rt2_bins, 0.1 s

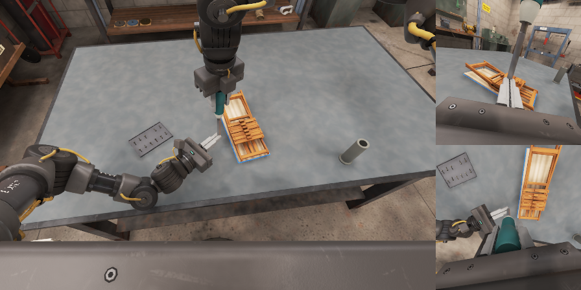R 509 -4 259, 2 0 -100, 56 -83 1, 35. L 504 3 100, 71 -71 -3, -71 -71 1, 1. Base. Head 0 58. Camera 119 0 670, 53 0 -85, 0 -100 0

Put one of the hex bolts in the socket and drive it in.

0 128 128 128 128 128 128 255 128 128 128 128 128 128 255 128 128 128 128 128
